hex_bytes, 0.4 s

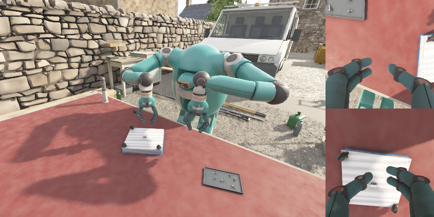R -75 452 798, 2 100 0, 99 -2 13, 26, tips 0 -22 146, 12 21 146, -12 21 147. L 164 414 663, 0 100 0, -98 0 21, 30, tips 0 24 145, 12 -23 146, -12 -23 147. Base. Camera 1312, 1 43 90, 100 -2 0

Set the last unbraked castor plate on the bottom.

C646D787A82E803494C668007EC80180080F801800800800800800800800800800C35800800800800800800800800800800800800
